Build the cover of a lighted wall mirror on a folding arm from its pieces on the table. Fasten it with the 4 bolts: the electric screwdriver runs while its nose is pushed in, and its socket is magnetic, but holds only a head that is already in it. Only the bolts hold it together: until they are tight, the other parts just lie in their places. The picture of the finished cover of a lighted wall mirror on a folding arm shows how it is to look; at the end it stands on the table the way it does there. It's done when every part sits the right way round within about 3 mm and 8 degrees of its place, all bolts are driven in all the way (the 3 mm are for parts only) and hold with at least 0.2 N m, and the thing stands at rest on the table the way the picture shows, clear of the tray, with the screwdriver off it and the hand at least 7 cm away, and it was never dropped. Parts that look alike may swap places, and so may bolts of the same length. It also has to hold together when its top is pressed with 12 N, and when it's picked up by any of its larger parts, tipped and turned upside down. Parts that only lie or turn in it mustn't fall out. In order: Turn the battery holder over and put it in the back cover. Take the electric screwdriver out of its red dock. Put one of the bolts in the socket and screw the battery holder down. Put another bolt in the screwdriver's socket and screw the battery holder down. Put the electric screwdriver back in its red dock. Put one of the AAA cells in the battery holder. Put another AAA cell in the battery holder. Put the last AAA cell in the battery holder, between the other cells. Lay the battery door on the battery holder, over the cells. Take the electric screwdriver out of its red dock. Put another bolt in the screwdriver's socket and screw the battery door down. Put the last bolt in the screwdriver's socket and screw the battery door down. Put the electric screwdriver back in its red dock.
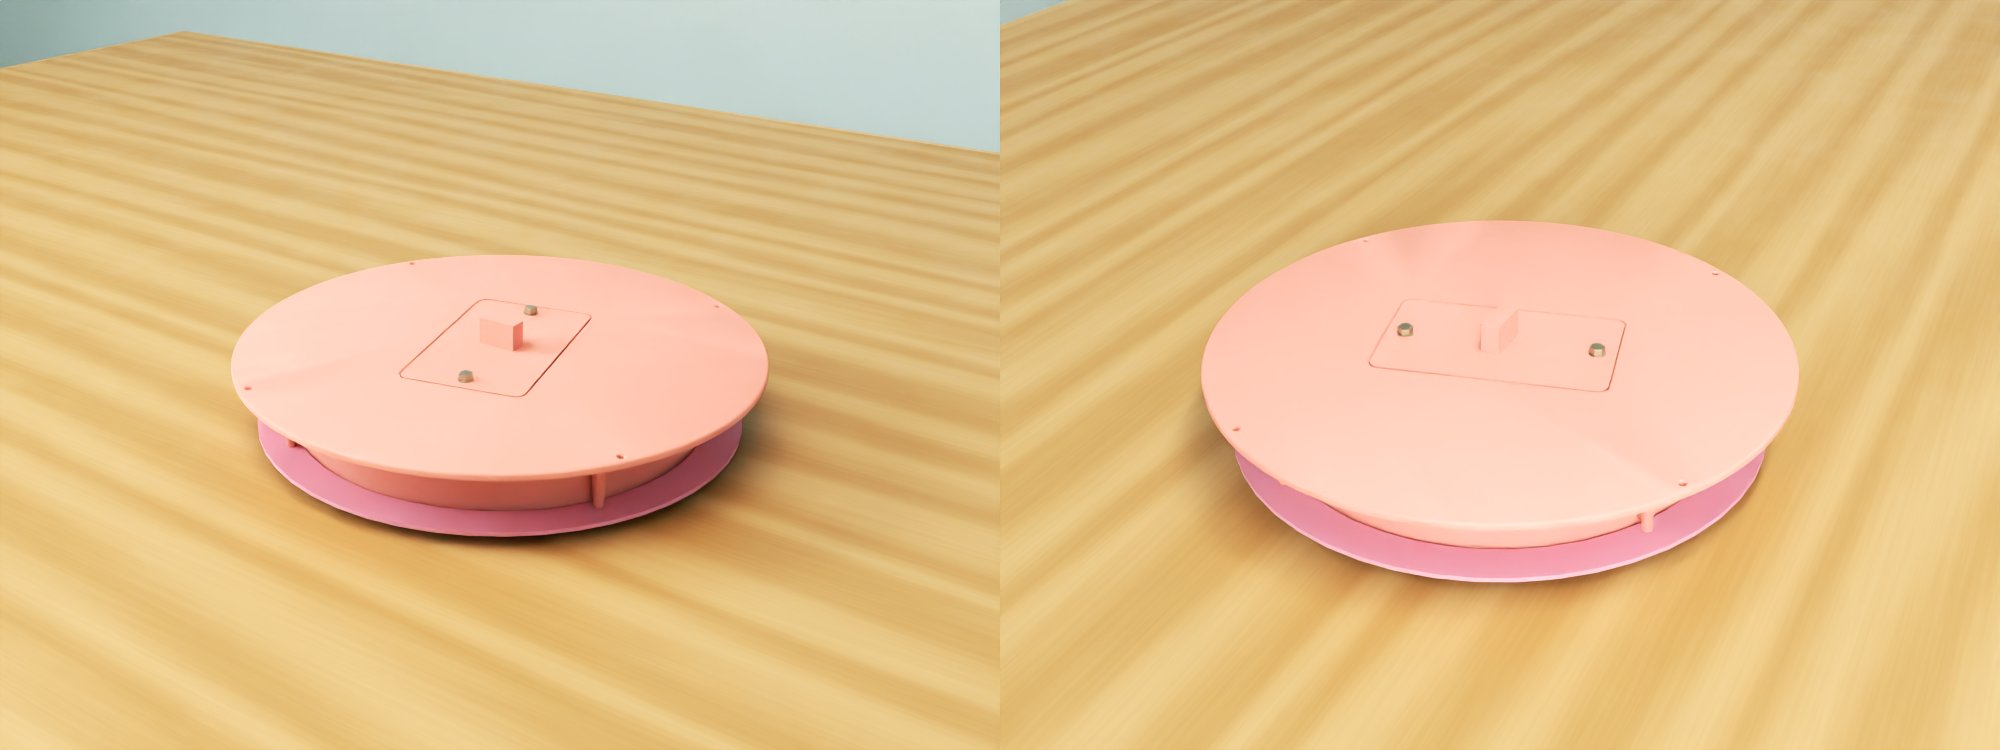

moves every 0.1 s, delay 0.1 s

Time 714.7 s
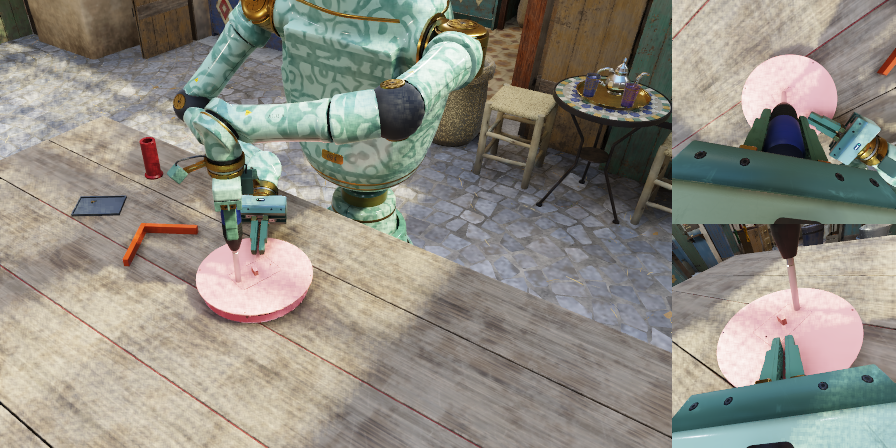C536 R458700489500537407400499500006e409663590 L452669469500600499484501599036e522603461

L501504501
hold
hold
L500504500
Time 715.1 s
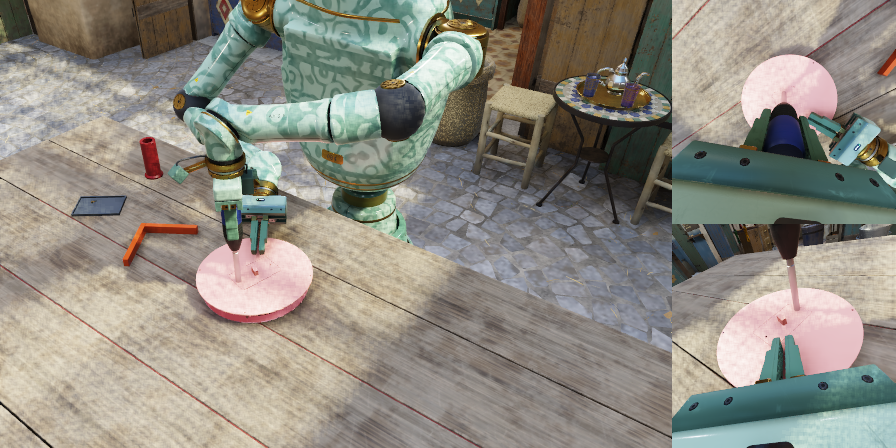C536 R458700489500537407400499500006e409663590 L452669469500600499483501599036e523603461

hold
hold
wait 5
Le502515499
hold
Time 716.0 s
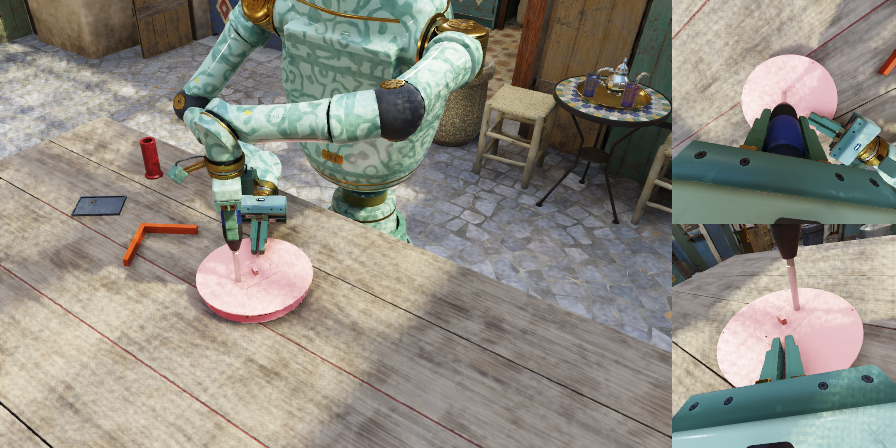C536 R458700489500537407400499500006e409663590 L452669469500600499484501599036e522603461

hold
hold
hold
hold
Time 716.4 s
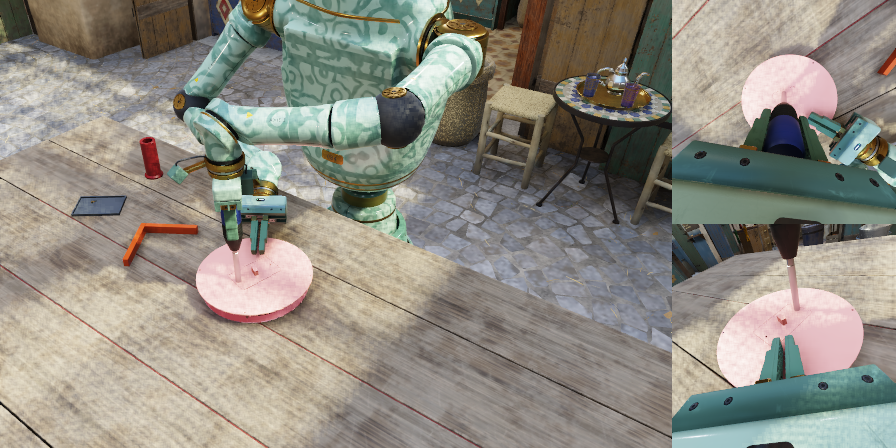C536 R458700489500537407400499500006e409663590 L452669469500600499484501599036e523606461

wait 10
L501499501
R500502500 L501493501
L501485501
L501475501
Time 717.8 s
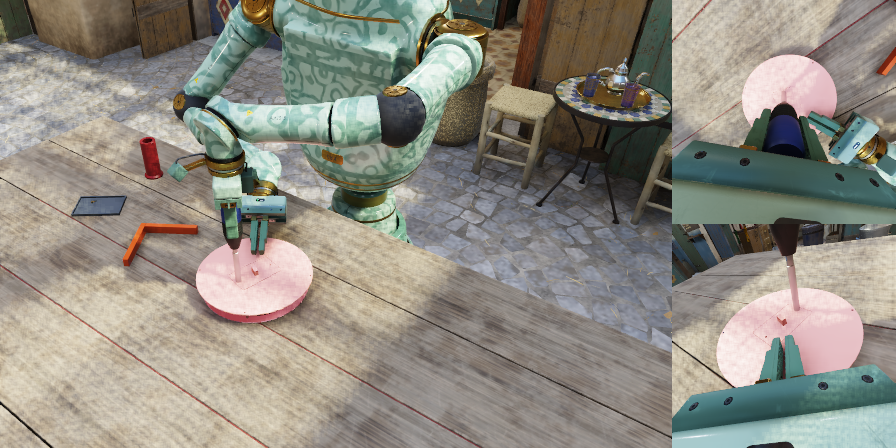C536 R458700489500537407400499500006e410663590 L452668469500600499484501599036e523605461

L500467502
L500469501
R500497500 L499475500
R499491501501500500503 L499481499
